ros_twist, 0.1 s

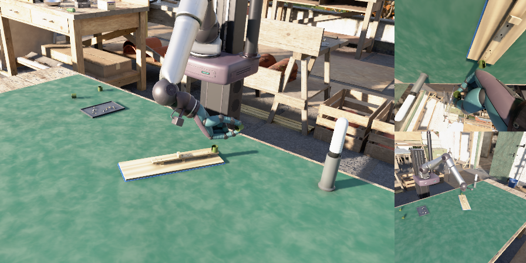R 413 404 124, -61 79 6, -19 -8 -98, 7, tips 15 31 125, 15 62 126, 7 44 65, -10 42 57, -21 41 52. Base. Camera 1290 919 604, -71 -54 -44, -62 78 5

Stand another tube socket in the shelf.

twist: {linear: {x: 0.020, y: -0.024, z: 0.006}, angular: {x: 0.43, y: -0.44, z: 0.36}}
gripper: {position: 0.000}
thumb: {thumb_x: 0.000, thumb_y: 0.000, thumb_z: 0.000}
index: {index_x: 0.000, index_y: 0.000, index_z: 0.000}
middle: {middle_x: 0.000, middle_y: 0.000, middle_z: 0.000}
ring: {ring_x: 0.000, ring_y: 0.000, ring_z: 0.000}
little: {little_x: 0.000, little_y: 0.000, little_z: 0.000}
cmd_vel: {linear: {x: 0.000, y: 0.000}, angular: {z: 0.00}}
